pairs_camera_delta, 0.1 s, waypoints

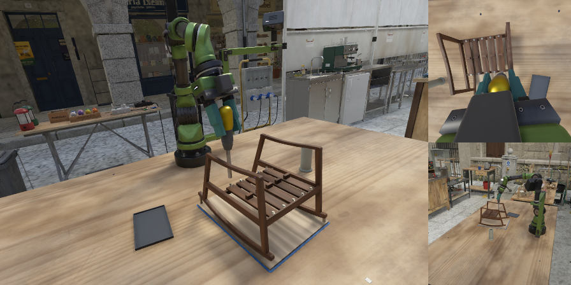R 32 -33 512, 32 95 5, -78 29 -56, 39. Camera 416, -9 -93 -35

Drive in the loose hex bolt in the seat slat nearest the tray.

position x=+1 y=+11 z=+5 rotation rx=+0.6 ry=-0.1 rz=+0.4 grip=-10
